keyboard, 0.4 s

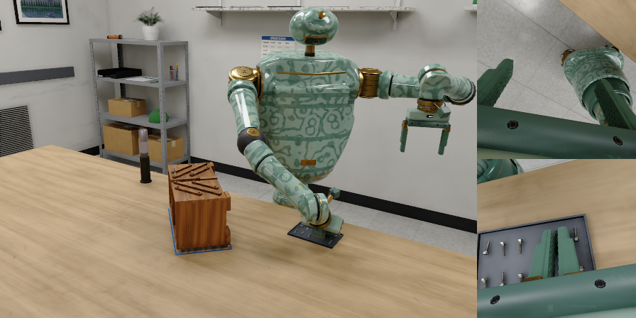R 290 607 1125, 38 68 63, 86 -1 -52, 6. L 564 353 1183, 0 100 1, -98 0 18, 100. Base. Camera 626, 1 32 95, 100 -2 0

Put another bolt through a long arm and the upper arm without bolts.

R> a2 r16 j1 x6
